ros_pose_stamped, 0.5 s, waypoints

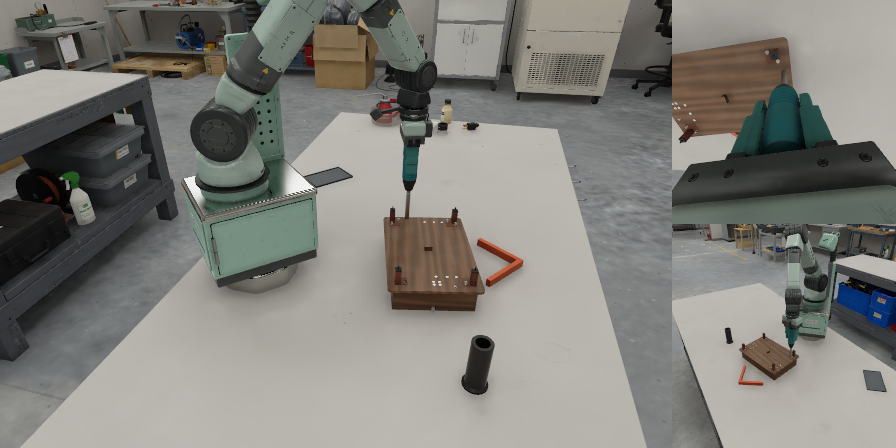R 68 398 222, 1 0 -100, -88 47 -1, 36. Camera 920 -245 697, -76 39 -52, 46 89 -2
pose: {position: {x: 0.0685, y: 0.3983, z: 0.2219}, orientation: {x: -0.513, y: 0.858, z: -0.005, w: 0.006}}
gripper: {position: 0.0364}

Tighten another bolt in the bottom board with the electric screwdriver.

pose: {position: {x: 0.0691, y: 0.3971, z: 0.2159}, orientation: {x: -0.513, y: 0.858, z: -0.008, w: 0.007}}
gripper: {position: 0.0000}
